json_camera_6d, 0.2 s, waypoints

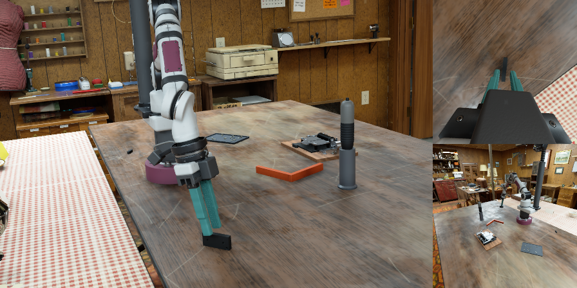R -10 159 1015, 25 95 17, -50 28 -82, 23. Camera 450, -7 -97 -25
{"arm": {"position": [-0.010, 0.159, 1.015], "rotation": [0.830, -0.122, -0.545, -0.497, 0.282, -0.820], "gripper": 0.023}}

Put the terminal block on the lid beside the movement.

{"arm": {"position": [-0.004, 0.164, 1.014], "rotation": [0.850, 0.000, -0.527, -0.509, 0.260, -0.821], "gripper": 0.023}}
